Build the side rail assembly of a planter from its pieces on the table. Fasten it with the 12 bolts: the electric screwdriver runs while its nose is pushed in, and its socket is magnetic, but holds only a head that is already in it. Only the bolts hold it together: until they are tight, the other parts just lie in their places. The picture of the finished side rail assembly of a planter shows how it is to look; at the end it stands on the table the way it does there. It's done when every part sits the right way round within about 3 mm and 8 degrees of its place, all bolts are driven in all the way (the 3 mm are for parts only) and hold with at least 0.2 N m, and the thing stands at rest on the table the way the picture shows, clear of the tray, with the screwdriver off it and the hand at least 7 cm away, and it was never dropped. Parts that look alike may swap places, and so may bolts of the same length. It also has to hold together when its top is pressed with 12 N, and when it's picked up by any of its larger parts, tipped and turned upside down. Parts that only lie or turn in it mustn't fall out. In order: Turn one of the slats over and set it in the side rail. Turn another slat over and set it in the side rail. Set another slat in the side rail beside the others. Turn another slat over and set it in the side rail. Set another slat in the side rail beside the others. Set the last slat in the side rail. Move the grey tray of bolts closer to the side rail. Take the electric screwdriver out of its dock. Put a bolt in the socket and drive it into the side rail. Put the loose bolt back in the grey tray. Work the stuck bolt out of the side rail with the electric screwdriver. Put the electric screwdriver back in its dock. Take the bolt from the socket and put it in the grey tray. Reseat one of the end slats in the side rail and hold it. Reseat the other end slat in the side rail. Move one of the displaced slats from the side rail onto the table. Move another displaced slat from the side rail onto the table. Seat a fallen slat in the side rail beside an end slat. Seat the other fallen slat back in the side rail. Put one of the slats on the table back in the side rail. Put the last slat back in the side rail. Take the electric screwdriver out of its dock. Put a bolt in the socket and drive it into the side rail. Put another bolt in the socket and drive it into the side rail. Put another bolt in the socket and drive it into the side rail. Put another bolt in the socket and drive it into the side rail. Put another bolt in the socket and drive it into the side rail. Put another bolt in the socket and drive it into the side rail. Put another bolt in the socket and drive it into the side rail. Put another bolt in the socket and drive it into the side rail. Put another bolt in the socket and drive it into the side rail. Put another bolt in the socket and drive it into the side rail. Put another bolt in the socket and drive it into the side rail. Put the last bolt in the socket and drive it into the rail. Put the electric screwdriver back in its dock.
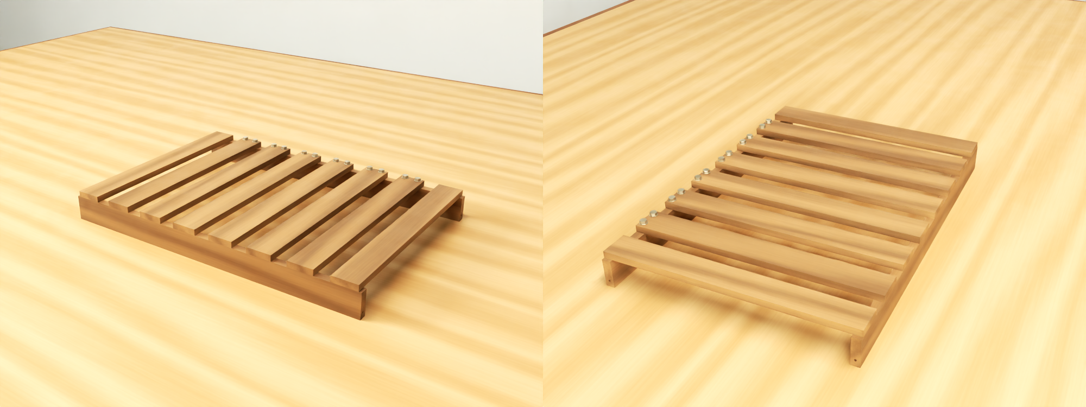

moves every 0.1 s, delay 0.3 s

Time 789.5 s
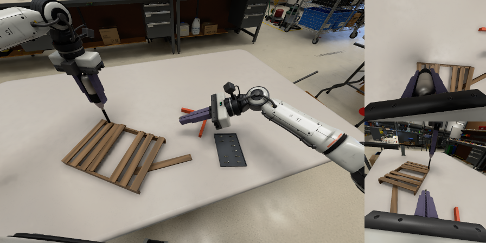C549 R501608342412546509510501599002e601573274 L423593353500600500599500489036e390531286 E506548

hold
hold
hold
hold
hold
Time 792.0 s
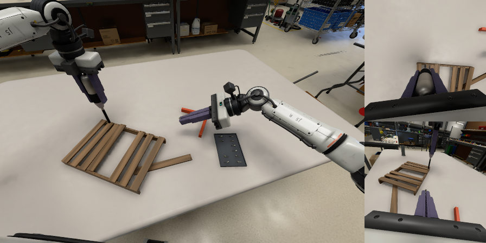C549 R501608342412546509510501599002e601573274 L423593353500600500599500489036e390531286 E506548

hold
hold
hold
hold
hold
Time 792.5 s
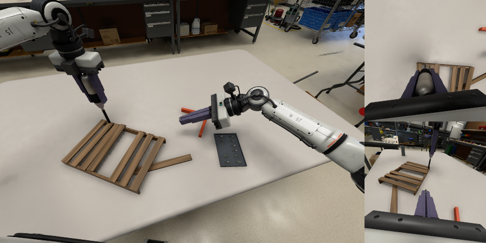C548 R499606343412546509511501599002e599571273 L422592354500600500599500488036e388529287 E506548

hold
hold
hold
hold
hold
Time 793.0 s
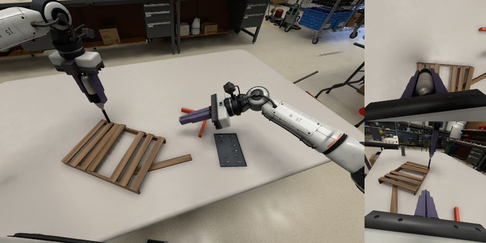C548 R499606343412546509511501599002e599571273 L422592354500600500599500488036e388529287 E506548

hold
hold
hold
hold
hold
